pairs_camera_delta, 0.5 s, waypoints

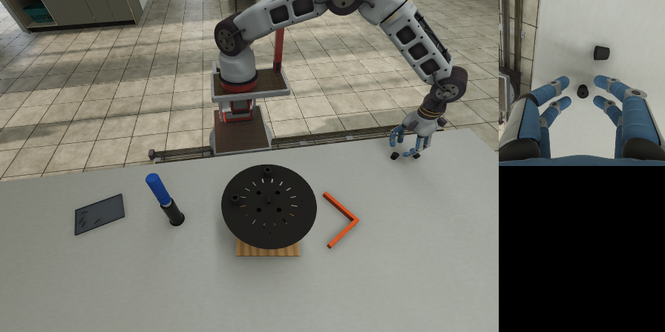R 561 -72 823, 5 61 79, 46 69 -56, 36, tips 18 -26 147, 18 26 147, -18 26 147, -18 -26 147. Base. Camera 672, -3 -62 -78

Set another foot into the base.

position x=+2 y=+26 z=+28 grip=-1 thumb thumb_x=+0 thumb_y=+0 thumb_z=+0 index index_x=+0 index_y=+0 index_z=+1 middle middle_x=+0 middle_y=+0 middle_z=+0 ring ring_x=+0 ring_y=+0 ring_z=+0
